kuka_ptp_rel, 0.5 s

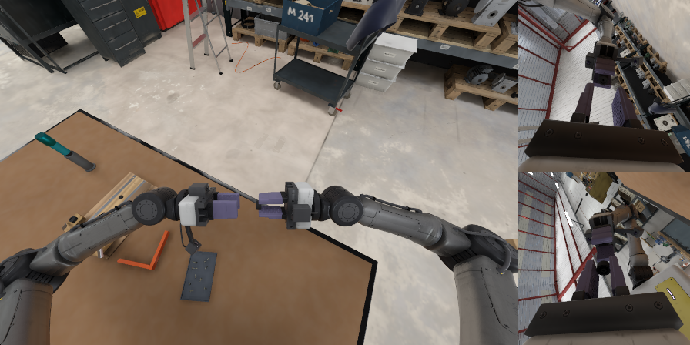R joints 52 48 -67 133 115 -17 -91, 360 -12 331, 0 100 0, -70 0 -71, 21. L joints 40 52 -52 133 122 -27 -9, 360 57 330, -1 -100 0, 71 -1 -71, 32. Torso joints 336. Base. Head 0 60. Camera 227 0 709, 50 0 -87, 0 -100 0

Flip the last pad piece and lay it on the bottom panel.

R: PTP_REL {A1 -0.05, A2 0.01, A3 0.14, A4 -0.06, A5 0.11, A6 -0.13, A7 -0.09}
R: GRIP(15.1)
L: PTP_REL {A1 1.27, A2 -1.01, A3 -1.51, A4 -0.19, A5 -1.78, A6 0.91, A7 1.59}
